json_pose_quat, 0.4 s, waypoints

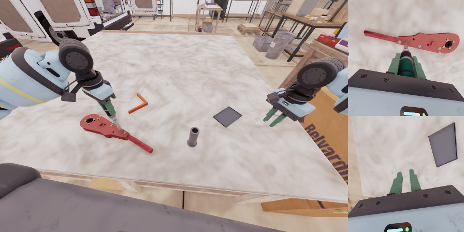R 553 -319 153, 0 1 -100, 85 53 0, 19. L 475 328 181, 0 0 -100, 36 93 0, 30. Base. Head 10 49. Camera 200 13 520, 65 11 -76, 17 -98 0
{"right": {"position": [0.553, -0.319, 0.153], "rotation": [0.002, -0.486, -0.874, -0.003], "gripper": 0.019}, "left": {"position": [0.475, 0.328, 0.181], "rotation": [0.002, -0.185, -0.983, -0.001], "gripper": 0.030}, "base": [0.000, 0.000, 0.000], "head": [0.173, 0.857]}

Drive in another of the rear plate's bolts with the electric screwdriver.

{"left": {"position": [0.474, 0.328, 0.176], "gripper": 0.000}}
